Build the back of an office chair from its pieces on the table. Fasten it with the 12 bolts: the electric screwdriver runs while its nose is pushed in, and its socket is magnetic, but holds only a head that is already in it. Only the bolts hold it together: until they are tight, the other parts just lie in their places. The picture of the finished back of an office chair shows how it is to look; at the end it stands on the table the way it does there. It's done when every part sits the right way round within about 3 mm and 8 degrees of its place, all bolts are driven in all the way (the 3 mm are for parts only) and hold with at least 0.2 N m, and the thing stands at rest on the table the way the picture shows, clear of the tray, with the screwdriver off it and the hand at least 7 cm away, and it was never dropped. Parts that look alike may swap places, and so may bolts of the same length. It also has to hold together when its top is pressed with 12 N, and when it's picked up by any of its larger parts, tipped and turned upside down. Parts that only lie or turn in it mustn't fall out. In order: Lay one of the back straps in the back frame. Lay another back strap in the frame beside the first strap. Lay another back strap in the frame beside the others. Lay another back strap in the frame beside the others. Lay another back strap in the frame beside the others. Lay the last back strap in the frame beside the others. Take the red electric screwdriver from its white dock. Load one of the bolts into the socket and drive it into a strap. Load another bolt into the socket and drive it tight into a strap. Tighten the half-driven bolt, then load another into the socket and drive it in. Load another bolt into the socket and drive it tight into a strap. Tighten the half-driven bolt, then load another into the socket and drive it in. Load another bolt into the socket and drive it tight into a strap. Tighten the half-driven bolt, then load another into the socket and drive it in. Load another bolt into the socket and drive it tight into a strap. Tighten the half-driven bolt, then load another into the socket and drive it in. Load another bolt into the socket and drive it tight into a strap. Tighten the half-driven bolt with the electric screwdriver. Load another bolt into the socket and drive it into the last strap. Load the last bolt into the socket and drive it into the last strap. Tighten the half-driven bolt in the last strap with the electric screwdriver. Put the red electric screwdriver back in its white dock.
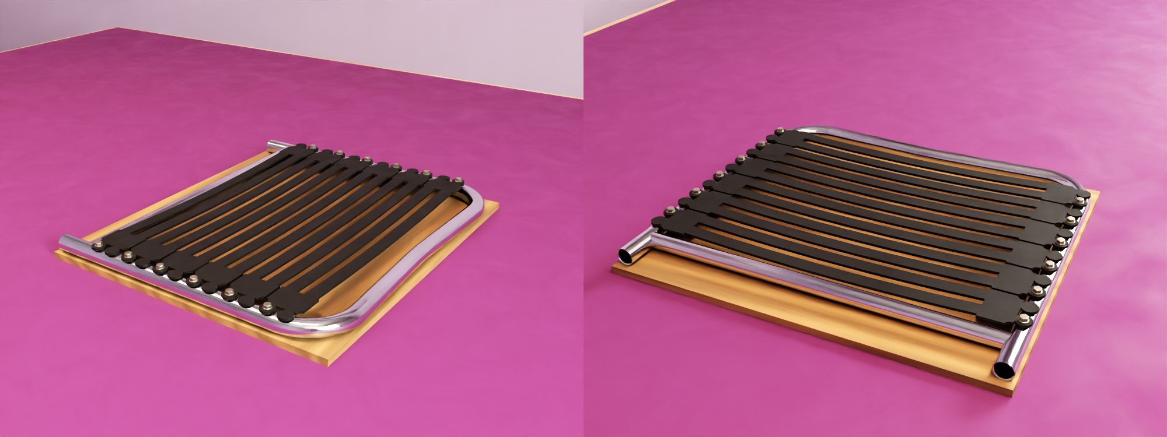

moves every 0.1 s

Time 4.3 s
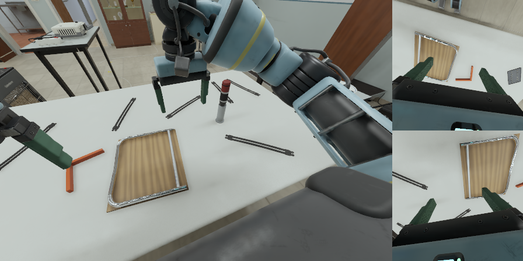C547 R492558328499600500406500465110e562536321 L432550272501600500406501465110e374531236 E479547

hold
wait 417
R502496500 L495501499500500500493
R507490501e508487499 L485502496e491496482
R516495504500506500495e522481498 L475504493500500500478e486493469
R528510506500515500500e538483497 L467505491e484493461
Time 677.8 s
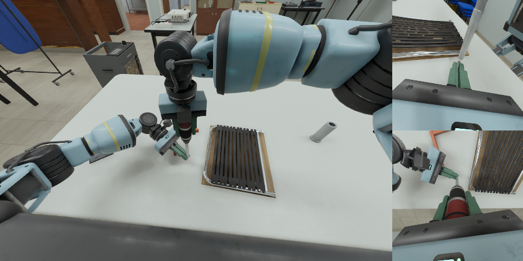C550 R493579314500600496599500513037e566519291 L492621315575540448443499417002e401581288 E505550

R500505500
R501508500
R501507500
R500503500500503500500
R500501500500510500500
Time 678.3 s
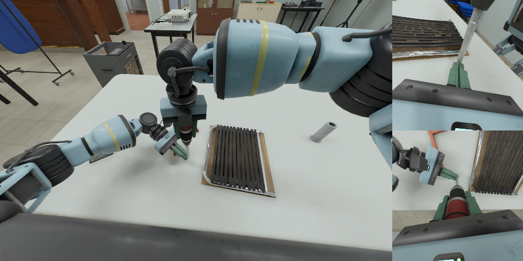C550 R493582314500600496599500512037e566521292 L492621315575540448443499418002e401581288 E505550

R500500500500516500500
R500500500500519500500
R499500500500519500500 L500498500500501499500
R499500500500519500500
R499500500500519500500
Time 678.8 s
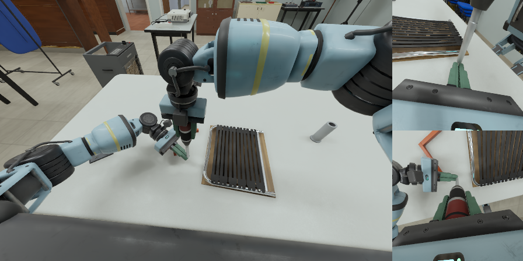C550 R493582314499600496598500478037e566519291 L492621315575540448443500418002e401581288 E505550

R500500500500519500500e499493498
R500500500500519500500 Le499497502
R499500500500518500500
R499500500500518500500
R499500500500519500500
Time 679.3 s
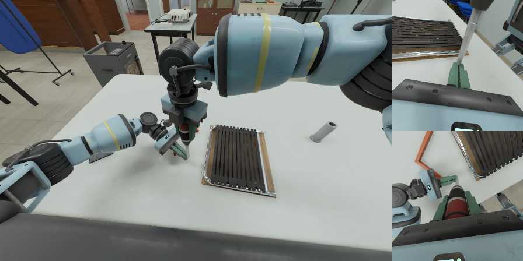C550 R492582314498600496584500446037e566516290 L492620315575540447443500418002e401580288 E505550

R500500500500519500500
R500500500500519500500
R500500500500518500500
R500500500500518500500
R500500500500516500500
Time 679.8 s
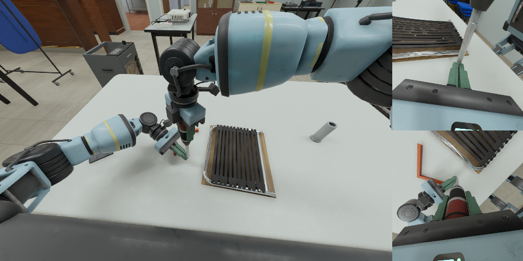C550 R492582314496600497560500420037e566514290 L492620315575540447443500418002e401580288 E505550

R500500500500509500500
hold
hold
hold
hold
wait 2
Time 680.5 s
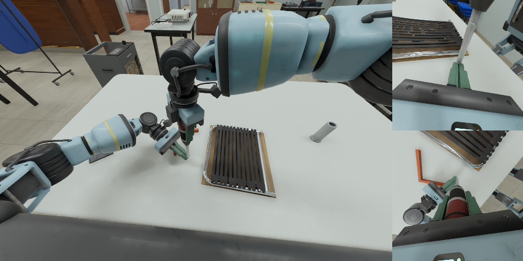C550 R492582314496600497554500416037e566514290 L492620315575540448443500418002e401580288 E505550

hold
hold
hold
hold
hold
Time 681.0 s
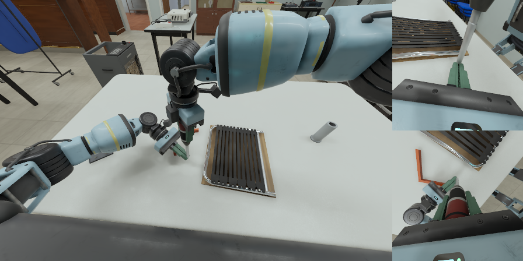C550 R492582314496600497554500416037e566514290 L492620315575540447443500418002e401580288 E505550

hold
hold
hold
hold
hold
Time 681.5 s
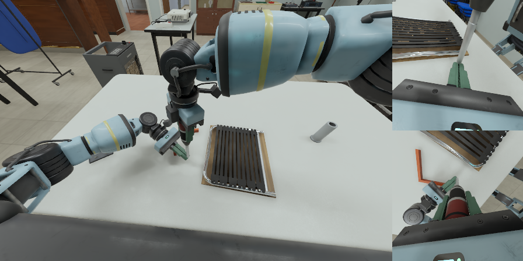C550 R492582314496600497554500416037e566514290 L492620315575540447443500418002e401580288 E505550

hold
hold
hold
hold
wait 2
R500499499500497500500
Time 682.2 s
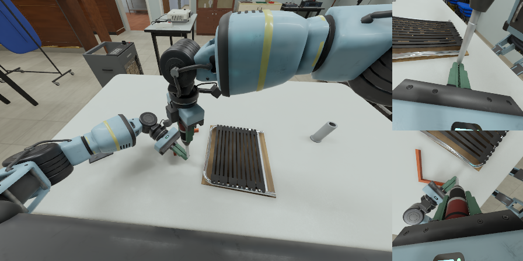C550 R492582314496600497554500416037e566514290 L492620315575540447443500418002e401580288 E505550

R500499499500489500500
R500499499500483500500
R500500500500481500500
R500500500500481500500
R500499499500481500500
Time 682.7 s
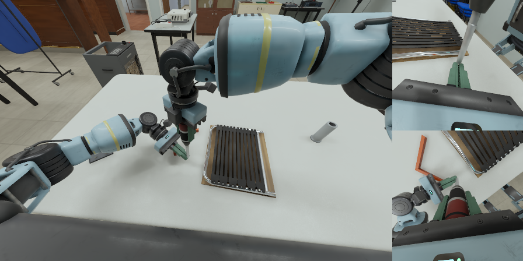C550 R492582314497600497578500437037e566516290 L492620315575540447443500418002e401580288 E505550

R500499499500482500500
R501499499500481500500
R501499500500481500500
R501499500500482500500
R500499500500482500500
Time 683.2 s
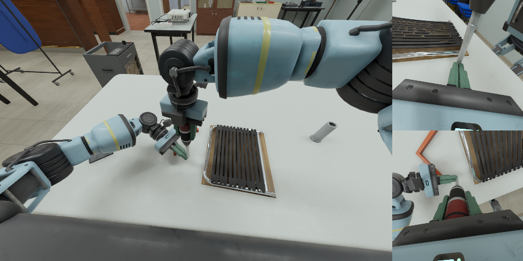C550 R493582314498600496595500468037e566518291 L492620315575540447443500418001e401580288 E505550

R500499500500481500500
R501498500500481500500
R501498500500482500500
R500499500500481500500
R500499500500481500500
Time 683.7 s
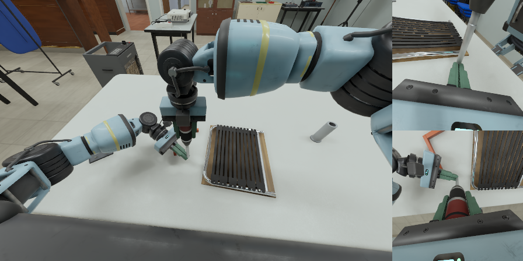C550 R493583314500600496600500503037e566520292 L492620315575540447443500418001e401580288 E505550

R500499500500488500500
R500498500500504500500
R500498499500515500500
R499498499500519500500
R499499500500519500500e499493498
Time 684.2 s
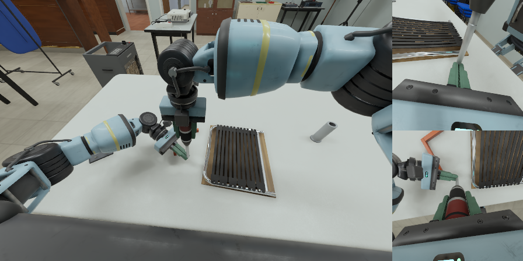C550 R493582314499600496599500488037e566520292 L492620315575540447443500418002e401580288 E505550

R499499500500519500500
R500498500500519500500
R500498500500519500500
R500498500500519500500
R500499500500518500500
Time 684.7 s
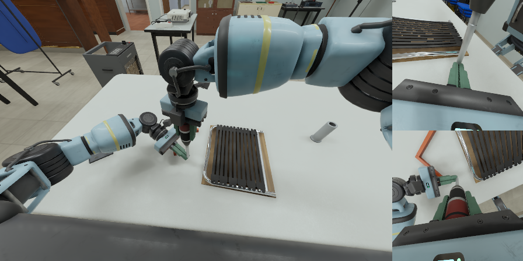C550 R492582314498600497589500454037e566517291 L492620315575540447443500418001e401580288 E505550

R499499500500519500500
R500499500500519500500
R500498500500519500500
R500498500500518500500
R499498500500518500500
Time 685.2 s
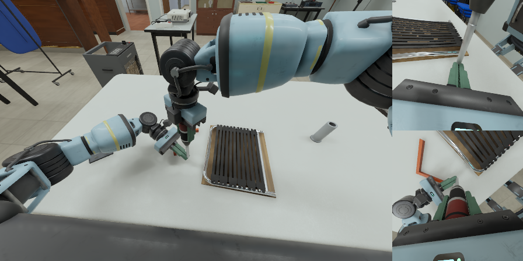C550 R492582314496600497568500427037e566515290 L492620315575540447443500418002e401580288 E505550

R499499500500519500500
R499499500500515500500
R500498500500507500500
R500498500500502500500
hold
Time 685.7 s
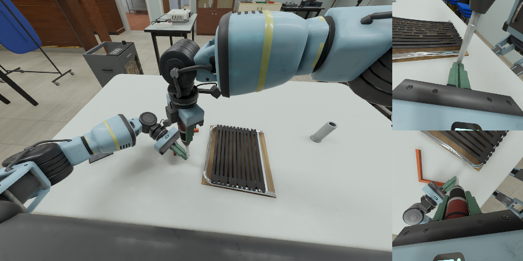C550 R492582314496600498554500416037e566514290 L492620315575540447443500418002e401580288 E505550

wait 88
L500501500500500501515
L500501500500500501507
hold
hold
hold
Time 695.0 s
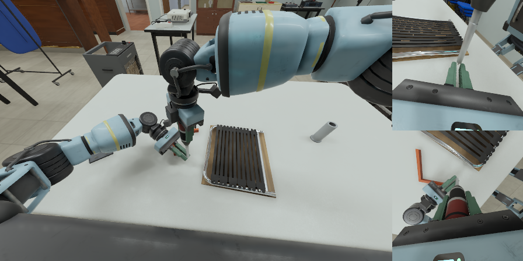C550 R492582314496600498554500416037e566514290 L492620315575540447443499418008e401580288 E505550

R500494500
R501489500 L499500500
R508488504 L490499500
R518492509500499500500 L477499501
R531497516500497500500 L463499503
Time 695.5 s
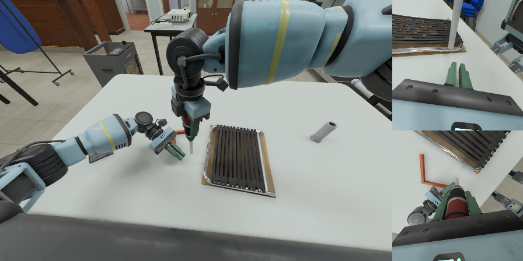C550 R497578317496600498555500416037e569513289 L486620315575540447443499418008e398580287 E505550

R541501521500495500500 L453499504
R546503523500493500500 L449499505
R547503524500491500500 L447499504501501500500e479489490
R546503524500490499500 L445500503505511505500
R546503523500489499500 L443501502510522511500
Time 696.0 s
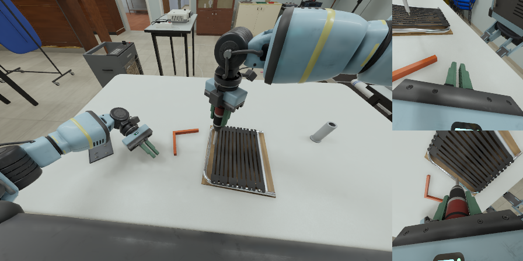C550 R522581329497600497567500426037e586517287 L457620318567547442435501424008e387575282 E505550

R547503523500489500500 L444504501516532515500
R547503524500489500500e521506494 L445504502520537516500
R546502523500488500500 L448503504523539514500
R546502523501488500500 L450503506526540511500
R547503523500489500500 L452504507527541507500e480480492
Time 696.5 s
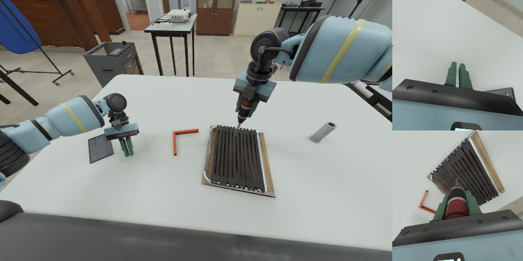C550 R548584342497600497582500442037e597522284 L428623320511582444401501483008e386564286 E505550

R547502524500490500500 L455502510527540503500
R547502524501490500500 L457502511528540498500
R546501523501491499500 L459500511527539494500
R539503520500493499500 L459500509525539490500
R532505516500495500500 L458500509523539487500
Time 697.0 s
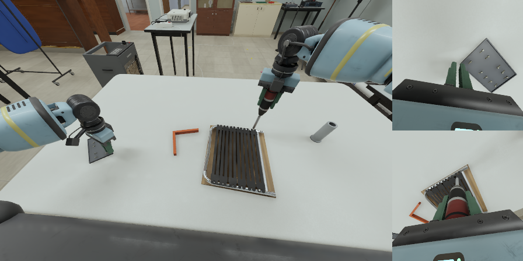C550 R572585354498600496590500456037e600527283 L405622325496600491417501555008e368555269 E505550

R519508510 L458500508519535486500
R507508504501499500500 L461500507515530486500
R500506501 L469504505510521489500
L482508503505511494500
L493507501
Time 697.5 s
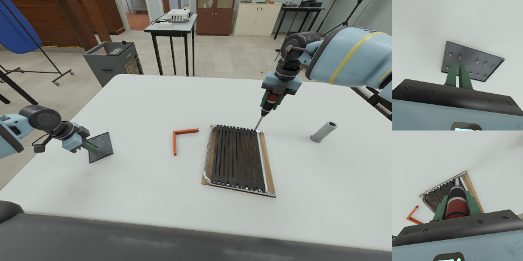C550 R575588356498600497590500457037e601530284 L390625328515598510444500583008e358551252 E505550

hold
R500498500 L499500500500500500500
hold
hold
hold
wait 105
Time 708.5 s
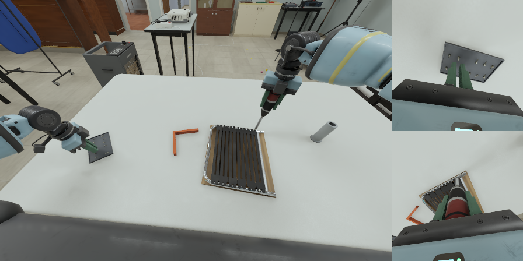C550 R575588356498600497590500457037e600530284 L390625328515598510445500583008e358551252 E505550

L500503499
R500499499 L501508499
L501512500
L500511500
R500500500 L500508500
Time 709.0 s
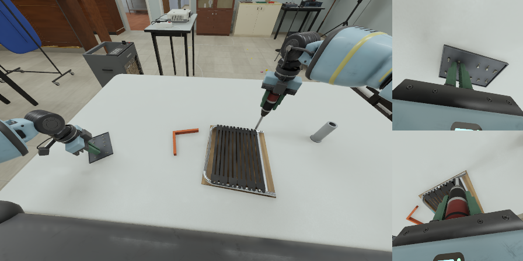C550 R575588355498600497590500457037e601530284 L390629328515598509444500583008e359552253 E505550

hold
R500501499 L500501500500500500492
R500501500
R500501500
hold
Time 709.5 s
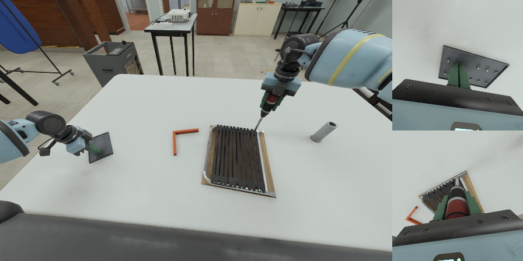C550 R575589355498600497590500457037e601530284 L390630328515598509444500583001e359553253 E505550

hold
R500499500
hold
hold
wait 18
R499500499
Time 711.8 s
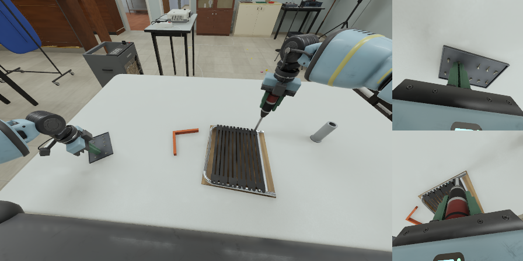C550 R575589355498600497590500457037e601530284 L390630328515598509444500583002e359553253 E505550

R499502499
R500503499
R500504500e499499500
R500504500
R500504500
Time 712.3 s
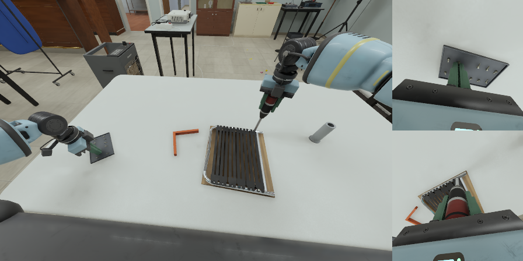C550 R575592356498600497590500457037e601531284 L390631329515598509444500583002e359553254 E505550

hold
R500503499
R500504500
R500504500
hold
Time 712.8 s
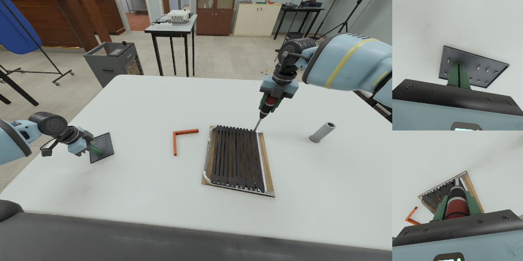C550 R575592356498600497590500457037e601531285 L390631329515598509444500583002e359553254 E505550

hold
hold
hold
hold
hold
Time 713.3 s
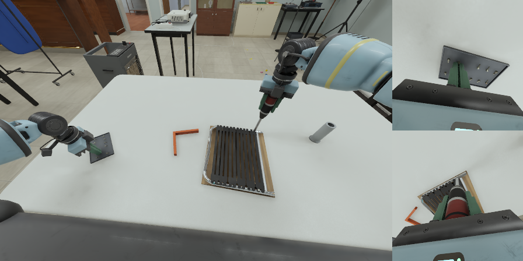C550 R575592356498600497590500457037e601531285 L390631329515598510444500583002e359553254 E505550

hold
hold
R500501500
R500500500
hold
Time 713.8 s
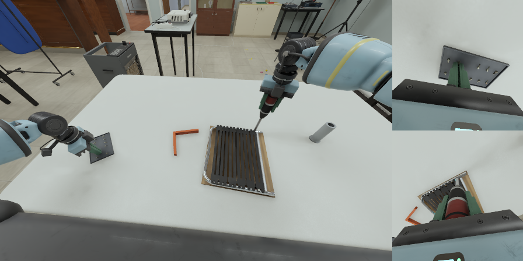C550 R575592356498600497590500457037e601531284 L390631329515598509444500583002e359553254 E505550

hold
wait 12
R500502499
R500503499
R500504500
R500504500
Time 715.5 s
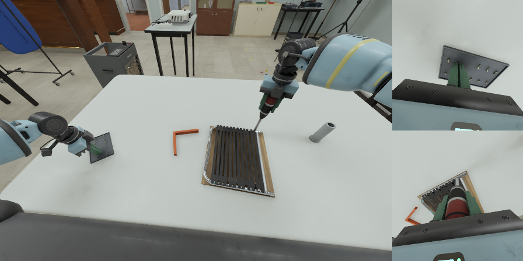C550 R575592356498600497590500457037e601531284 L390631329515598510444500583002e359553254 E505550

R500504500
hold
hold
hold
hold
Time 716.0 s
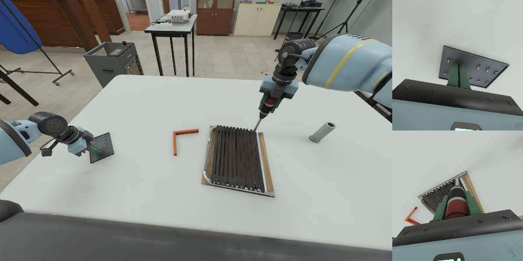C550 R575592356498600497590500457037e601532285 L390631329515598510444500583002e359553254 E505550

hold
hold
R500504500
hold
hold
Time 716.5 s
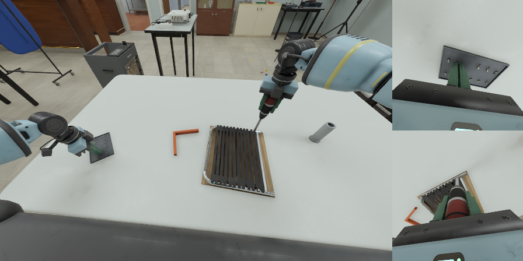C550 R575593356498600497590500457037e601532285 L390631329515598510444500583002e359553254 E505550

hold
hold
hold
hold
hold
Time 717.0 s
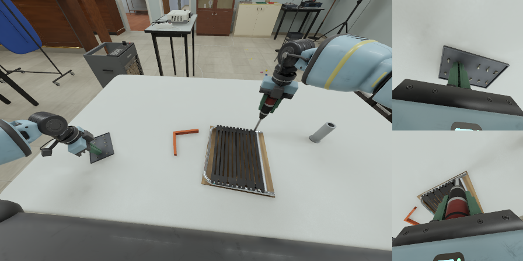C550 R575593356498600497591500458037e601532285 L390631329515598510444500583002e359553254 E505550

hold
hold
hold
hold
hold
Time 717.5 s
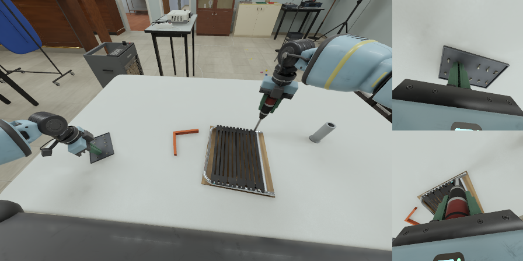C550 R575593356498600497591500458037e601532285 L390631329515598510444500583002e359553254 E505550

R500504499
hold
hold
hold
hold
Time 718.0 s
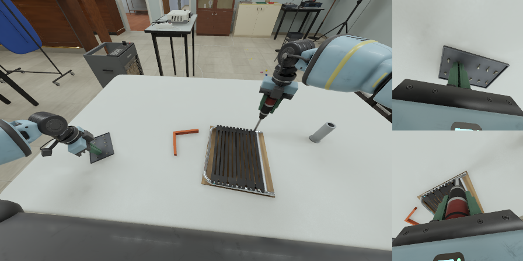C550 R575593356498600497591500458037e601532284 L390631329515598510444500583002e359553254 E505550

hold
hold
hold
hold
R501502500
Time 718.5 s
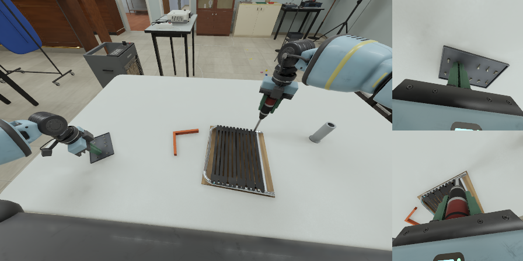C550 R575593356498600497591500458037e601532284 L390631329515598510444500583002e359553254 E505550

R501500500
R500499500
hold
hold
hold
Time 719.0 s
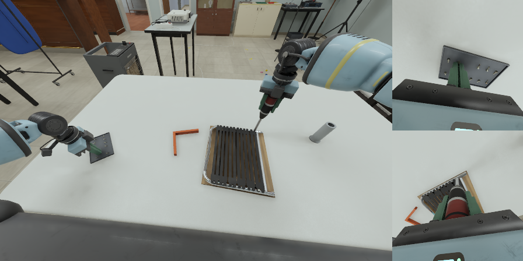C550 R575592356498600497591500457037e601532284 L390631329515598509444500583002e359553254 E505550

hold
hold
hold
hold
hold
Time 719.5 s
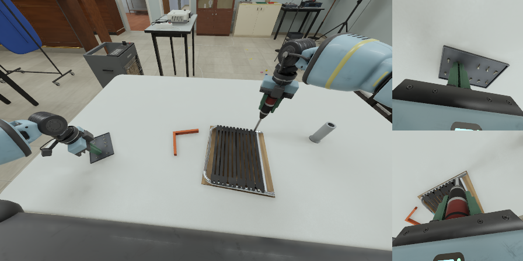C550 R575592356498600497591500457037e601532284 L390631329515598510444500583002e359553254 E505550

hold
hold
hold
hold
hold
